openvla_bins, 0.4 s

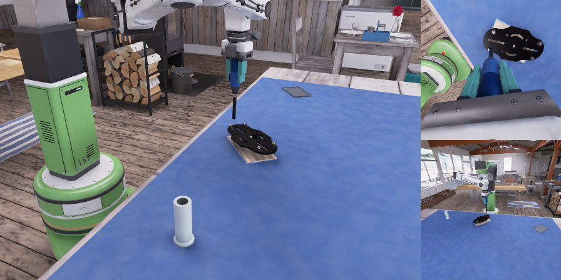R 87 -213 1120, 0 89 46, 77 29 -56, 34. Base. Camera 557, 0 -89 -46

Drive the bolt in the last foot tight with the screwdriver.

121 134 127 128 128 128 0 128 128 128
